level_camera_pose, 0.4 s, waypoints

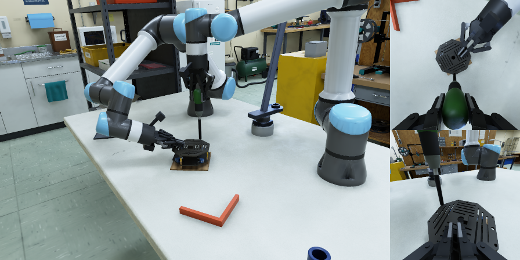R -86 454 979, 88 41 23, 23 5 -97, 6. L -1 288 1038, -1 100 0, -82 -1 58, 36. Camera 1295, -2 38 92, 100 5 0
R478613495588541523523505403006 L500572509499600500418499558036

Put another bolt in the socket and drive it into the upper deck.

R479615495588542523523505403008 L500572509499600500418499558026
